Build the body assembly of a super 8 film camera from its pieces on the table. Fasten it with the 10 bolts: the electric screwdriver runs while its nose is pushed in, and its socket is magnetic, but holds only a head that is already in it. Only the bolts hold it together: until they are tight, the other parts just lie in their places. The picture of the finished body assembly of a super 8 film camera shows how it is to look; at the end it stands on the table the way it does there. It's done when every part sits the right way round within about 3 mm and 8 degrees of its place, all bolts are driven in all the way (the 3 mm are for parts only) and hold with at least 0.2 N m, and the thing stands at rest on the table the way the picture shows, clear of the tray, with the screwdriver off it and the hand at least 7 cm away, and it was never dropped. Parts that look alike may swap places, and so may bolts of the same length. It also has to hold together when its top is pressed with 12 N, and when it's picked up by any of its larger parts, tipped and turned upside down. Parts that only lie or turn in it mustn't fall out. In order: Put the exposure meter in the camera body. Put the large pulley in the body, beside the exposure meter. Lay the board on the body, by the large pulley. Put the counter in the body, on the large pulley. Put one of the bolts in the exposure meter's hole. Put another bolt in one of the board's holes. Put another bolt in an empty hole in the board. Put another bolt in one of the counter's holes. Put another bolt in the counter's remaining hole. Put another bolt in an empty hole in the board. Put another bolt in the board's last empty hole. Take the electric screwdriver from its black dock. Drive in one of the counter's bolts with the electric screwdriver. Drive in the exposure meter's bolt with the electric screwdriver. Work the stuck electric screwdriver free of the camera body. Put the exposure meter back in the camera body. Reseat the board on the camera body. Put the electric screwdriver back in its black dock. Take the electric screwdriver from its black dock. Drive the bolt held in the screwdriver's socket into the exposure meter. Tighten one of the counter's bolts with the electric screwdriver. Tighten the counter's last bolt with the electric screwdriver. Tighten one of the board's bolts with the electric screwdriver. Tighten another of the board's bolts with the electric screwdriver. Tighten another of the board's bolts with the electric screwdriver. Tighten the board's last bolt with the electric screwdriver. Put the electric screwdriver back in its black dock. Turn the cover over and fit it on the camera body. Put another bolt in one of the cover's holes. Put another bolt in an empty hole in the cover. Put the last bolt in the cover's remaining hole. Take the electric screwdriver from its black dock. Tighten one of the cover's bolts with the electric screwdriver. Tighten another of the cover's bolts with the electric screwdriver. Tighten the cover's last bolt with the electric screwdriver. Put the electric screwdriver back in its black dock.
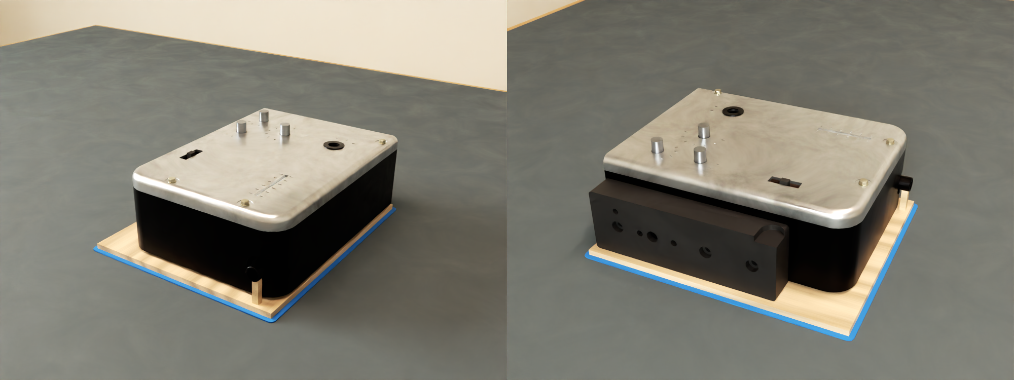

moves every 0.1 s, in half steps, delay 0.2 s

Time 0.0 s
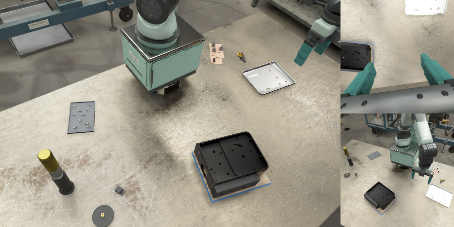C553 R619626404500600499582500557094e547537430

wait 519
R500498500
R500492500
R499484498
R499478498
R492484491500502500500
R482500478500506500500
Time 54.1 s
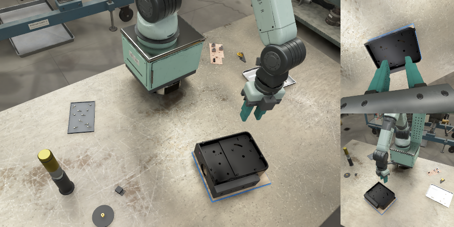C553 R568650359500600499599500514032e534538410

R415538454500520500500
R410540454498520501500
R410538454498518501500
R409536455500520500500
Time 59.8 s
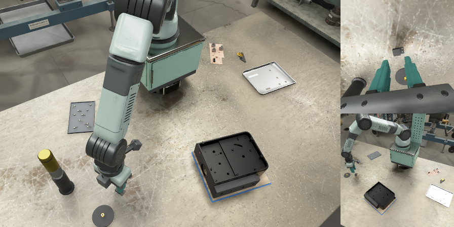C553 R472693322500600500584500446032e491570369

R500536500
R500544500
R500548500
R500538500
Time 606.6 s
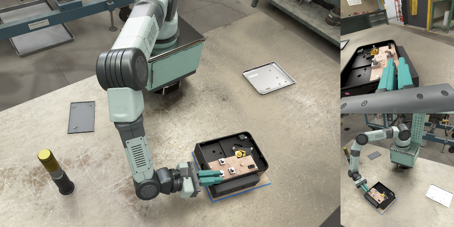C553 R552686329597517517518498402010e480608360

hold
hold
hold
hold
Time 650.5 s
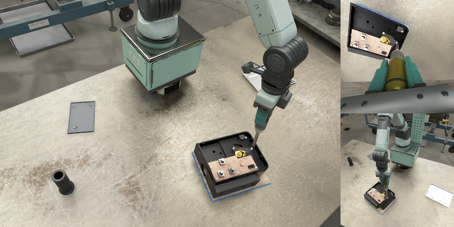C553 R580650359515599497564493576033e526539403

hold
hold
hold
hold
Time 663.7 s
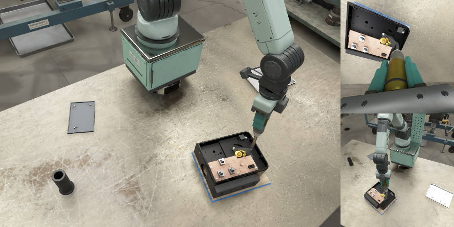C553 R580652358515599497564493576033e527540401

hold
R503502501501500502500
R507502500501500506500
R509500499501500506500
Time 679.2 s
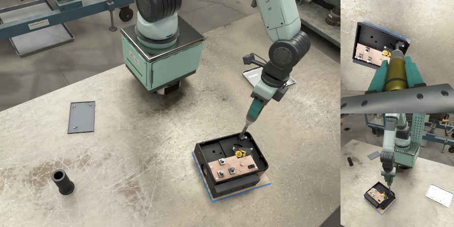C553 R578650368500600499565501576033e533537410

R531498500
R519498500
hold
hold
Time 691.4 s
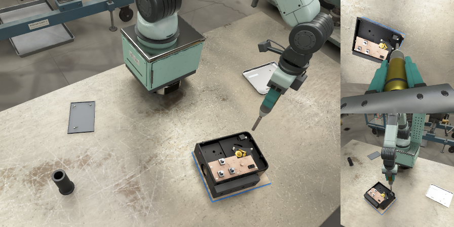C553 R583637368500600500564500577033e531535414

R480514498
R493528500
R497542499
R500550500
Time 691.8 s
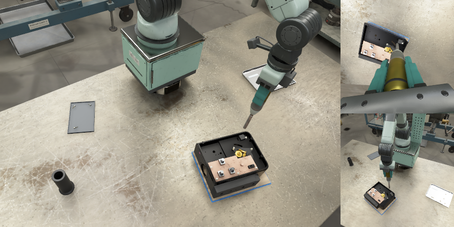C553 R575638368500600500564500577033e528533414

R500550500
R500548500
R500540500
R500526500
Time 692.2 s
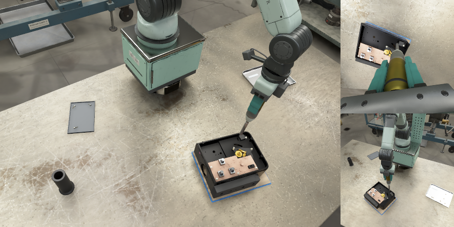C553 R575648368500600500564500577033e531536411

R500512500
R500504500
hold
hold
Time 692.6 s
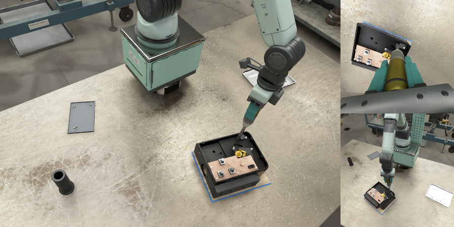C553 R575654368500600500564500577033e533538408

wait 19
R503498501
hold
R503498501
hold
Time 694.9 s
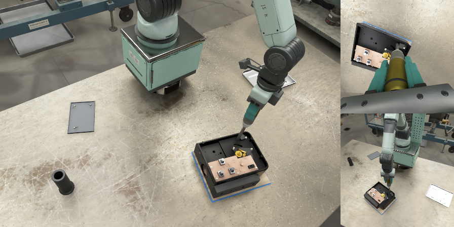C553 R576654368500600500564500577033e534538408

hold
hold
R500496500
R497494499
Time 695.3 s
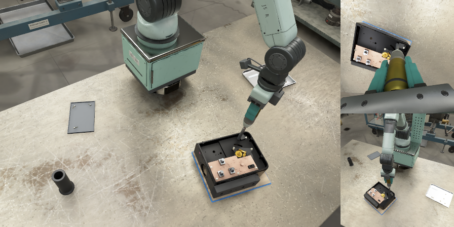C553 R576654368500600500564500577033e534539408

hold
hold
hold
hold
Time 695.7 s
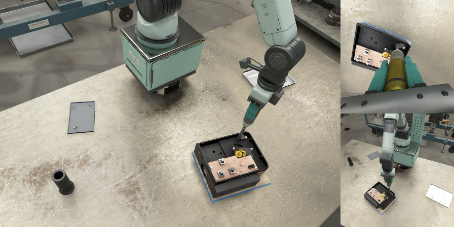C553 R576654368500600500564500577033e533538408

hold
hold
R500494500
R500490500
R503484501
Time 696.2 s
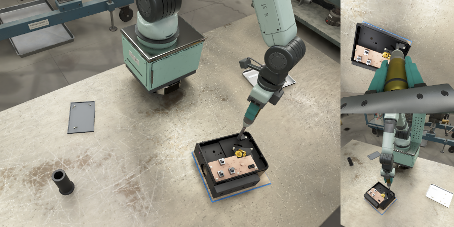C553 R576654368500600500564500577033e533538408

R506478499
R519480500
R536488501
R543494501
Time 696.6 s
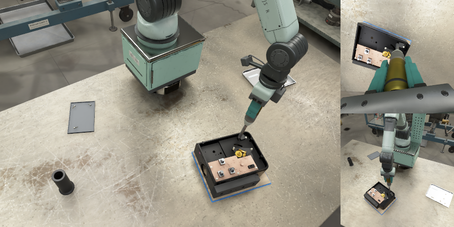C553 R576651368500600500564500577033e532537409

R538498500
R526498500
hold
R502500499
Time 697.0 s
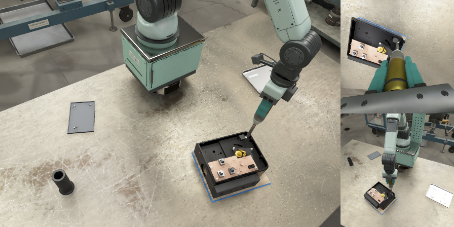C553 R584650368500600500564500577033e536539409

hold
hold
hold
hold
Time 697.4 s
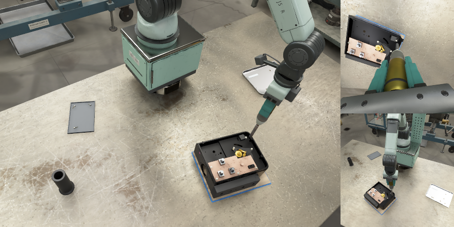C553 R585650368500600500564500577033e537540409

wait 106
R500492500
R500484500
R500464500
R498448501
R491442501
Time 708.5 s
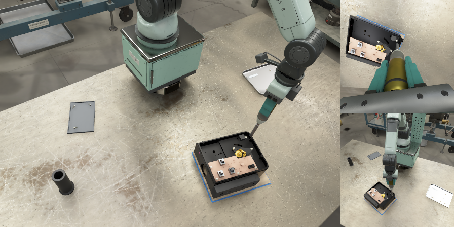C553 R585648368500600500564500577033e537539410

R478446499
R462466500
R453484501
R462500500500502500500
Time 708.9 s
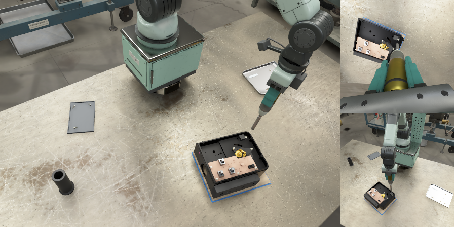C553 R582636368500600500564500577033e532535414

R480514498
R493530500
R497542499
R500548500
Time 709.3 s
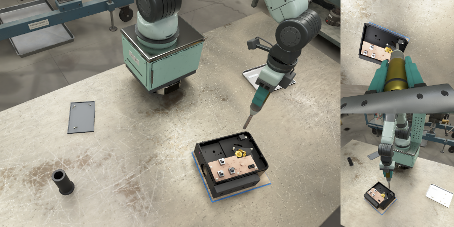C553 R576639368500600500565500576033e528533414

R500550500
R500546500
R500538500
R500526500
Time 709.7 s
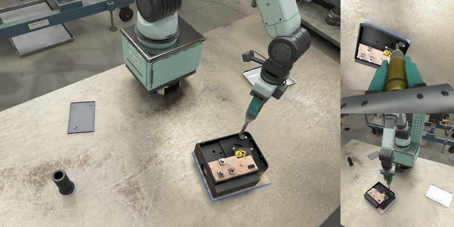C553 R575649368500600500565500576033e531536411

R500514500
hold
hold
hold
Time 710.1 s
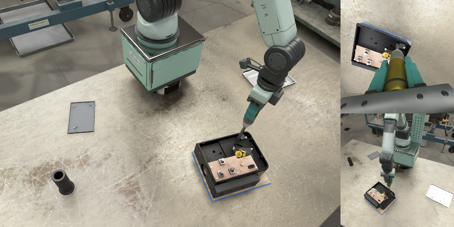C553 R575654368500600500565500576033e533538408

hold
R500498500
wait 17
R503498501
hold
R504498500501500502500
R504498500
hold
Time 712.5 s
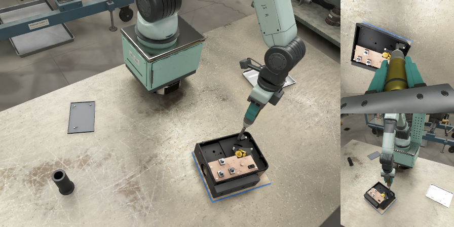C553 R576654368500600500565500576033e534539408

hold
R498496501
R497494499
hold
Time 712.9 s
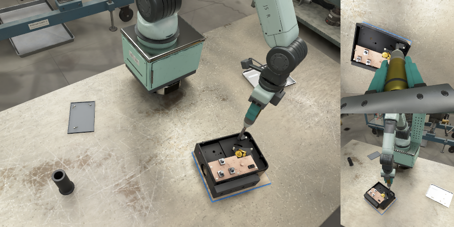C553 R576654368499600500565500576033e534539408

hold
hold
hold
hold
hold
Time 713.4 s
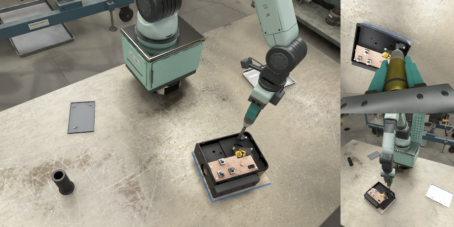C553 R576654368500600500565500576033e534539408

R500496500
R500492500
R503484501
R504478500
R516480499
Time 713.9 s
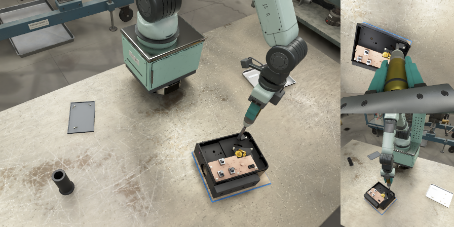C553 R576653368500600500565500576033e533538409

R533488501
R542494502
R538496500499500498500
R526498500
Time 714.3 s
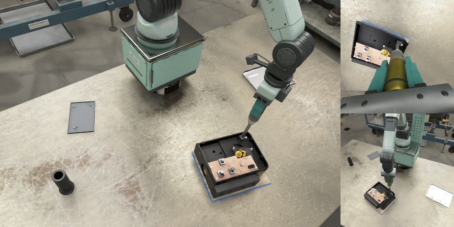C553 R581650368499600500565500576033e536539409

hold
hold
R500498500
hold
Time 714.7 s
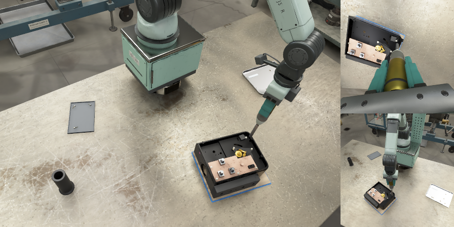C553 R585650368500600500565500576033e537540409

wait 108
R500494500
R500490500
R500474500
R500456500
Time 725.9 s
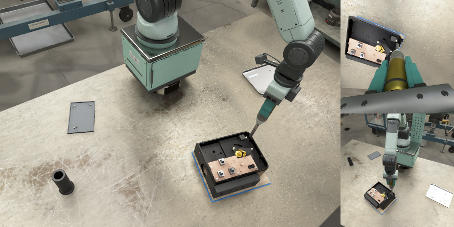C553 R585649368500600500565500576033e537539410

R498444497502500499500
R492446491508500497500
R486458485516500495500
R483476480522500493500
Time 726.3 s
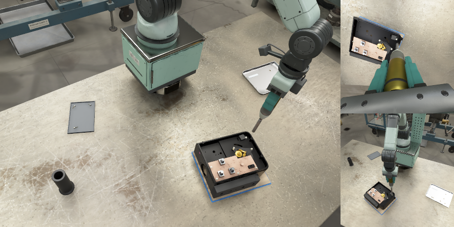C553 R585640368501600501565499576033e534537412

R485496483517500494500
R492510491510500496500
R498524497
R499538498
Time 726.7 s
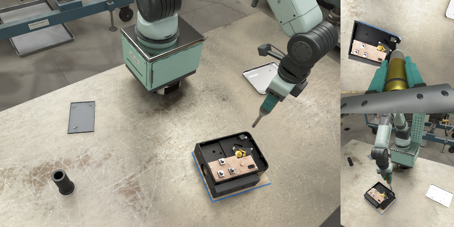C553 R582636364505599514564486575033e530537407

R498544501
R500548500
R500544500
R500538500
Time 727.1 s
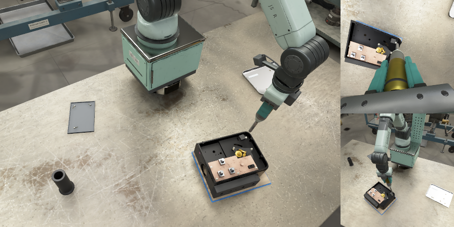C553 R582645364505599514564486575033e532540404

R500526500
R500512500
R500504500
hold
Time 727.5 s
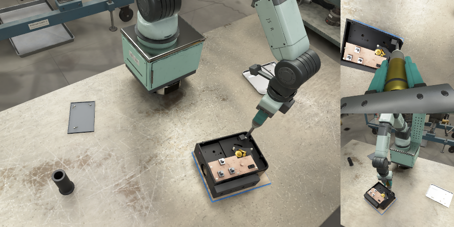C553 R582653364505599514564486575033e534543401

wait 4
R500498500502500499500
hold
hold
hold
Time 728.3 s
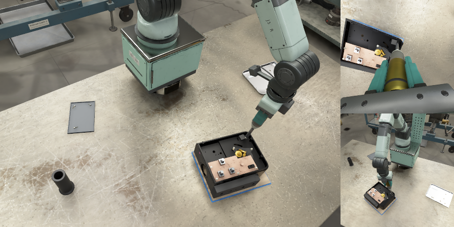C553 R582653364505599515564485575033e534544400

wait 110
R502498499
R504500500499500503500
hold
hold
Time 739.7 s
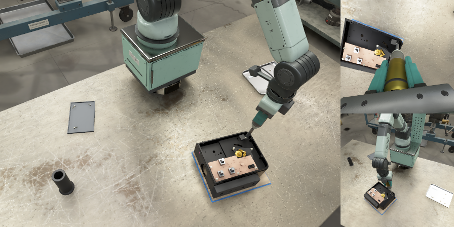C553 R582653364505599515564486575033e534544400

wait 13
R500500500
R500502500
R500504500
R500506500
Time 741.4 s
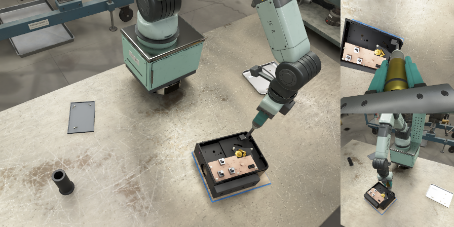C553 R582654364504599515565486575033e535544400

R501508502
R501508502
hold
hold
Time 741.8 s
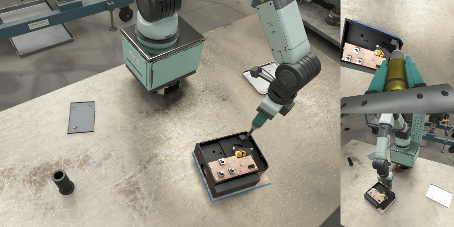C553 R582654364504599515565486575033e535545400

R500506504497500499500
R501504509494500499500
R502502511493500500500
R502502511494500501500
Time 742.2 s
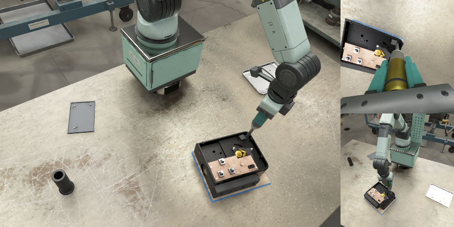C553 R582654364503599514565488575033e535545400

R502502511491500501500
R502502511493500500500
R502502511494500501500
R502500511492500503500
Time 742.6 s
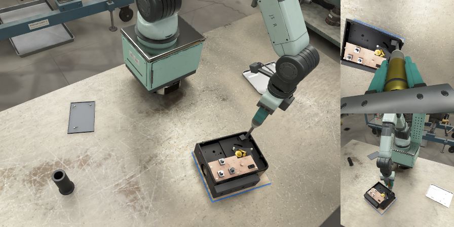C553 R582654366502600508565492576033e536543403

R502500511493500500500
R501502509493500500500
R501500509494500501500
R501500509494500501500
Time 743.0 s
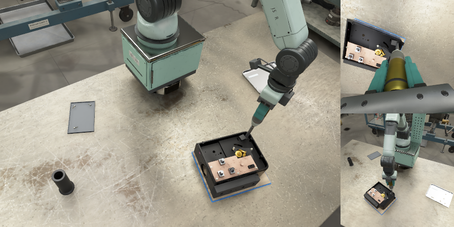C553 R583654368501600503565497576033e537541407

R500506504
R501510502
R500510500
R500510500
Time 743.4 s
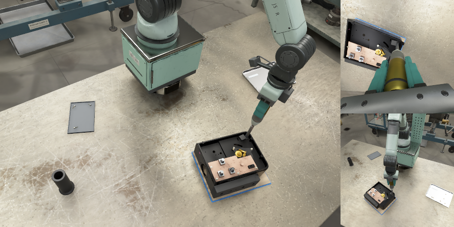C553 R583654370500600499564500576033e538540410

hold
hold
hold
hold
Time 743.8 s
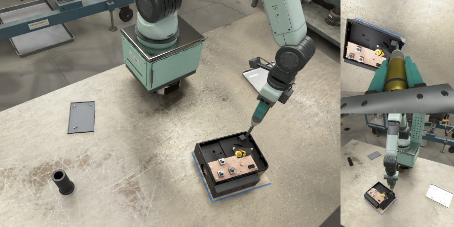C553 R583655370500600499564501577033e538540410

R498508501
hold
hold
hold
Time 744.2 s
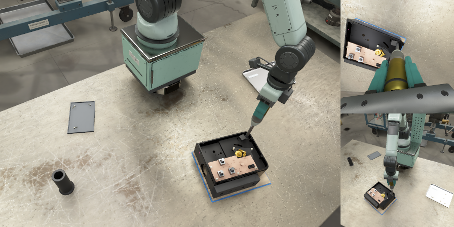C553 R583655370500600499564501576033e538540410

hold
hold
R500508500
hold
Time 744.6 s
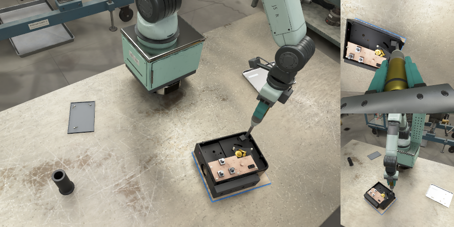C553 R583655370500600499564501576033e538540410

hold
R500498500
hold
R500502500
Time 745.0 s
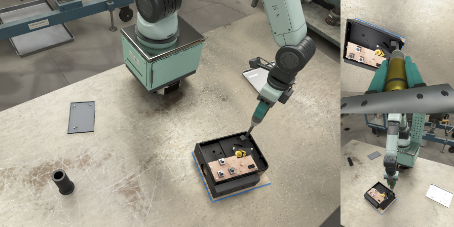C553 R583655370500600499564501577033e538540409

hold
hold
hold
R500502500
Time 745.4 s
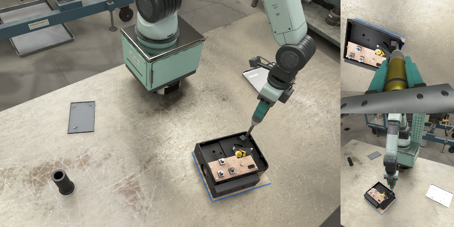C553 R583654370500600499564500576033e538540410

R500500500
R500498500
hold
hold
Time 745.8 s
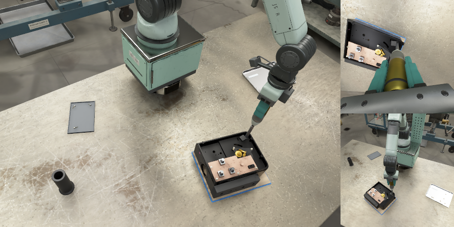C553 R583654370500600499565500576033e538540410

R500500500
hold
hold
hold
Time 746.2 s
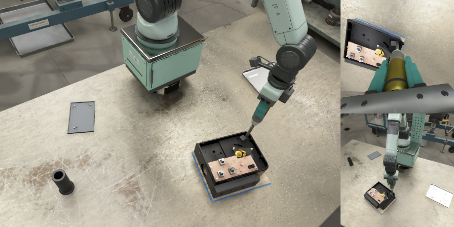C553 R583654370500600499564500576033e538540410

hold
hold
hold
hold
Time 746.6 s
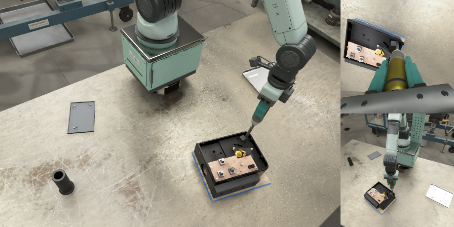C553 R583654370500600499564500576033e538540410

R500504500
R500508500
R500510500
R500510500
